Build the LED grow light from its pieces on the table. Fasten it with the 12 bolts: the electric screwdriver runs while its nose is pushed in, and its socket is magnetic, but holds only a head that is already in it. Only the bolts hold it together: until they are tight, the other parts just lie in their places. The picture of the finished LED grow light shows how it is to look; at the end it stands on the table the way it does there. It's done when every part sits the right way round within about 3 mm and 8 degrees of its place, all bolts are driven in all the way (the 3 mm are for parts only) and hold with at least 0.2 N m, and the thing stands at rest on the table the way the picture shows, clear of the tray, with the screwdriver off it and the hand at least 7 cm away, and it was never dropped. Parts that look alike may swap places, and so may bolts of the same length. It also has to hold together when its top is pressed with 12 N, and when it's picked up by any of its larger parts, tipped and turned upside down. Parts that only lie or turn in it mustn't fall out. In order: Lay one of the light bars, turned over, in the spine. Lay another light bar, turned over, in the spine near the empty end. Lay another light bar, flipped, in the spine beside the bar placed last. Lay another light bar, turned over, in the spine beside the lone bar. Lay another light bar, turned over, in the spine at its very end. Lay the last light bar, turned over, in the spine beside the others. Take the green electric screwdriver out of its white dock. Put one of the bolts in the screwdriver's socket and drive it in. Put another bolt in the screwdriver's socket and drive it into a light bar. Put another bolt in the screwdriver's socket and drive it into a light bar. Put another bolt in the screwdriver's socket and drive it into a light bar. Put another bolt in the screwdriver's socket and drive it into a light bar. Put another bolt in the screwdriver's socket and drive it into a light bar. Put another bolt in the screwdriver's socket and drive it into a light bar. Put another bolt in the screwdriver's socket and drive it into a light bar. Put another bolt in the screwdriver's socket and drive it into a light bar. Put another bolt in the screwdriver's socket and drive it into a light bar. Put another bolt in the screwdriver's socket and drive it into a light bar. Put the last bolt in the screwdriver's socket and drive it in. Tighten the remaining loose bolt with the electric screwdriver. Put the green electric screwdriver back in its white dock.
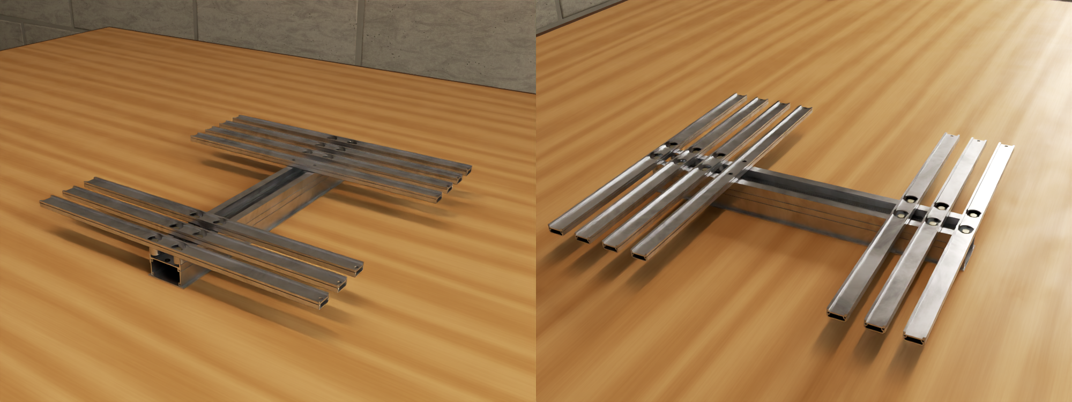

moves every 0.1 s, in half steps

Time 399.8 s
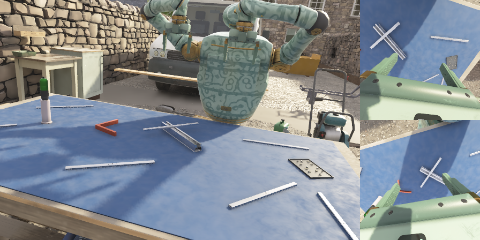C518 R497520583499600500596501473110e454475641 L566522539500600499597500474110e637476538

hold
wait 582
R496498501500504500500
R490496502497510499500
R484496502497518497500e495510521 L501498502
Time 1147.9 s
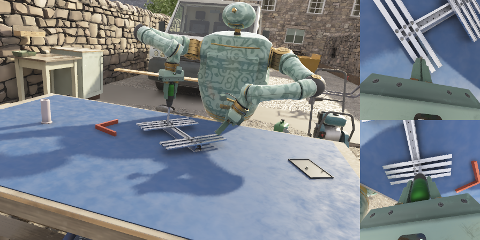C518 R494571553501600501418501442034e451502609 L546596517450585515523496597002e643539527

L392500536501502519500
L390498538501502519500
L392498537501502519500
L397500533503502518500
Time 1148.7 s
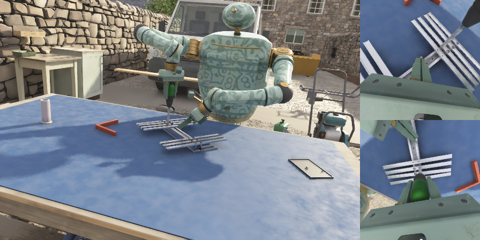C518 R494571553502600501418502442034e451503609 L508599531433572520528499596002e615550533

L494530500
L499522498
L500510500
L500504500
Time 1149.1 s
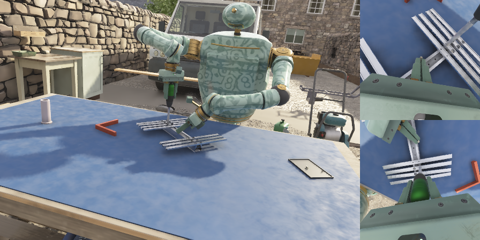C518 R494571553501600500418501442034e451503610 L507603530433571520527499596002e613553534

hold
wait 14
R500502500 L502504499
R500498500 L502506499
R500494500
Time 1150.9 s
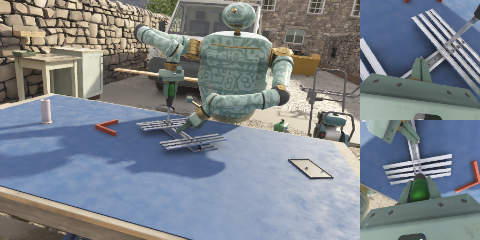C518 R494570553501600500418501442034e451502610 L507603531433571520527499596002e613553534

R500492500
R500488500
R501482502
R501468502
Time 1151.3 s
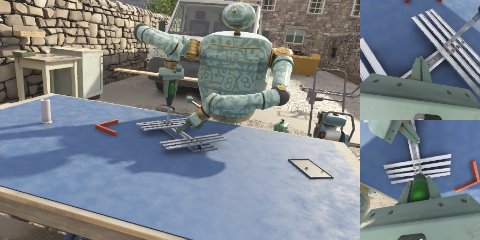C518 R494569553502600500418502442034e451502610 L507603531433571520527499596002e613553534

R500456500
R501450491497508497500 L500502500
R504454481493516492500 L500496500
R507470467487530484500 L500488500500500500500
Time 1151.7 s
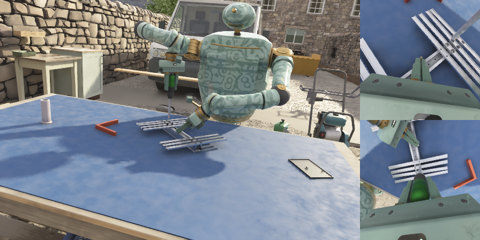C518 R494559551504600498415503447034e451498612 L507603530433572520527499596002e613553534

R508488454484542474500 L500480500
R509502451485546472500 L502484499501500508500
R508508454487542471500 L501490502505500518500
R508512465489530478500 L503496501508502527500
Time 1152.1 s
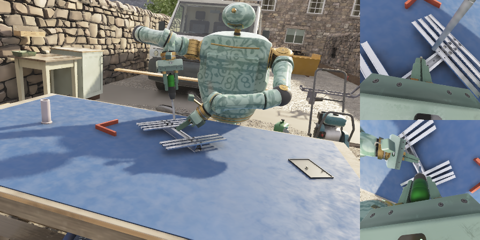C518 R495559542519597485405514471034e449505613 L507600530430569520527499596002e616554534

R507514480493518488500 L503498501510502531500
R505514492 L503498501508500527500
R504508499 L504500499505498518500
R503504501 L502498499
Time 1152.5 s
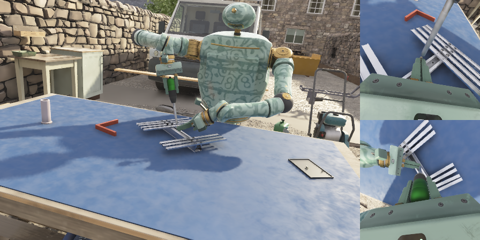C518 R497562538525595479404521482034e449508613 L508600530418552524528499596002e621562538

hold
L501498502501500502500
hold
hold
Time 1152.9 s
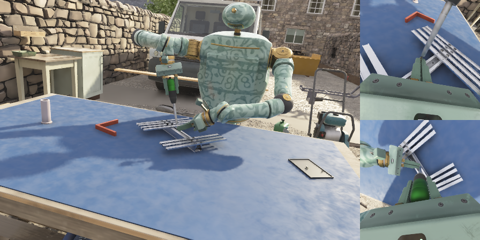C518 R497563538524595479404521482034e449508613 L508600530417551524527499596002e621563538

hold
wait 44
R503498501
R504500500
R506502500501500502500
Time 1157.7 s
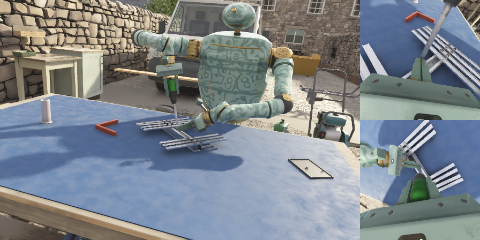C518 R497563538524595479404521482034e449508612 L508600530417551524527499596002e621563538

R504502500
R502500499
hold
R499498498
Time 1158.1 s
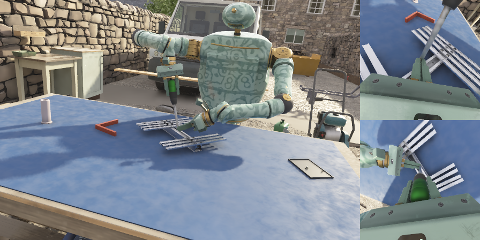C518 R498564538524595479404520482034e449508611 L508600530417551524527499596002e621563538

hold
R500498496
R499498492506498500500 L501498502
R498496488510498498500
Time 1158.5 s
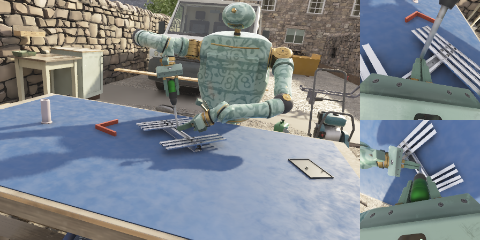C518 R497564536525595483404521481034e450508610 L508600530417551524527499596002e621563538

R501496487511498500500
R501498487511498500500
R499498487510498498500
R498500490508498499500
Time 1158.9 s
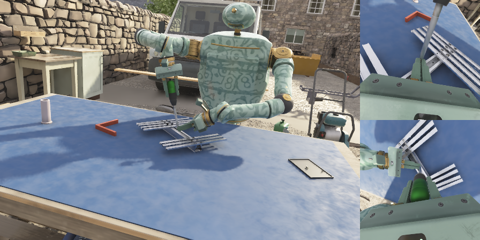C518 R497563533526596492405524482034e454507604 L508600530417551524527499596002e621563538

hold
hold
hold
hold
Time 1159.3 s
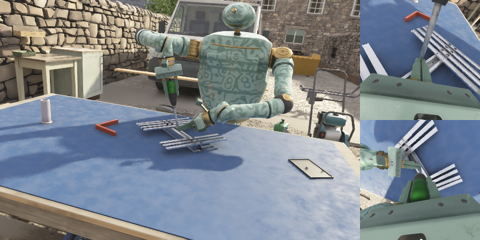C518 R497564533526596493405524481034e454507603 L508600530417551524527499596002e621563538

R500500500500500500500
hold
hold
hold
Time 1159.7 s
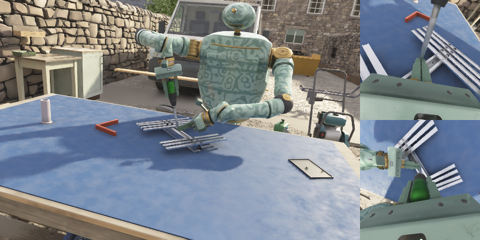C518 R497564533526596493405524481034e454507602 L508600530417551524527499596001e621563538

hold
hold
hold
hold
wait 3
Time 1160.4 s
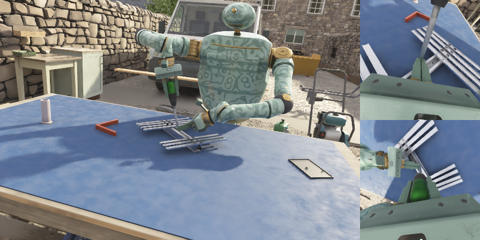C518 R497564533526596493405524481034e454507602 L508600530417551524527499596001e621563538

hold
hold
R501498502500506500500
R501498502504518499500
R500498500507530497500
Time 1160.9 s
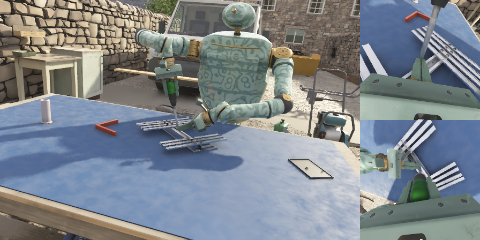C518 R497564533526596493404525490034e454507603 L508600530417551524527499596001e621563538

R500498500509536496500
R500496500508538499500
R501496502508538499500
R501496502508536499500
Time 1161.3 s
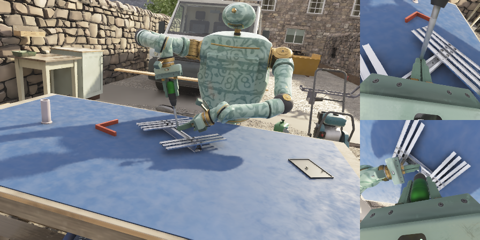C518 R497564533526596492406527519034e454508602 L508600530417551524527499596002e621563538

R501498502509538496500
R500498500509538496500
R500496500510538498500
R501496502508536499500
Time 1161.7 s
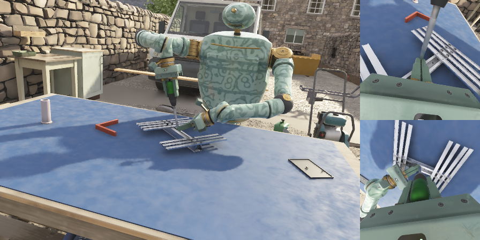C518 R497564533526596492415526547034e454508602 L508600530417551524527499596001e621563538

R501496502507538497500
R501498502509538496500
R500498500510536498500
R500498500506528500500
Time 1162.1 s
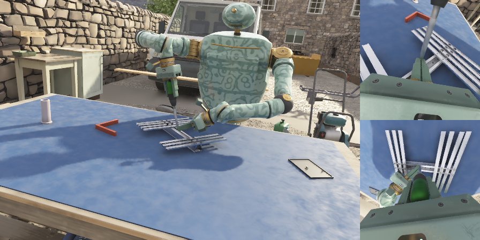C518 R498564533525596492432524569034e454509602 L508600530417551524527499596001e621563538

R501498502502510499500
R501498502498498501500
hold
hold
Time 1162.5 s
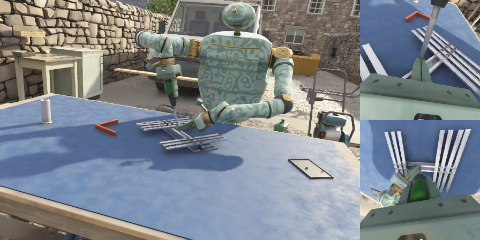C518 R498564533525596492433524570034e454509602 L508600530417551524527499596001e621563538

hold
hold
hold
hold
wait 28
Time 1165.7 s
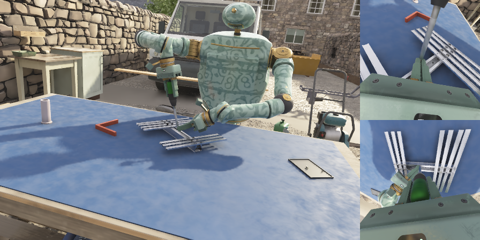C518 R498564533525596492433524570034e454509602 L508600530417551524527499596002e621563538

L501498502500500500514
L501498502500500500508
hold
hold
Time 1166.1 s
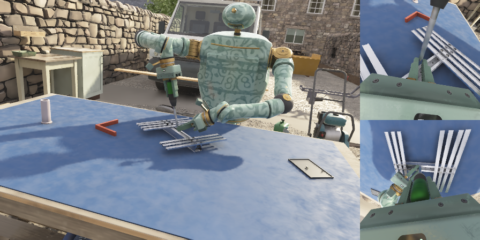C518 R498564533525596491433524570034e454509602 L508600530417551524527499596009e621563538

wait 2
L503498501
R499492503 L508496499500500500505
R497486503 L518490495
R495480504 L529482493
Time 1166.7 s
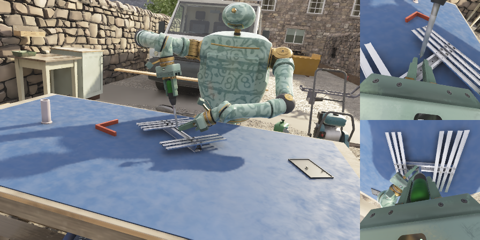C518 R497562533525596491433524570034e454508603 L510599529417551524527499596014e623562538

R495480515501500502500 L542484488495502498497
R493486531500500506500e491482521 L556490483489506494500
R487492550502500510500 L570494477480512488500
R482492571501500515500 L591498469475516484500
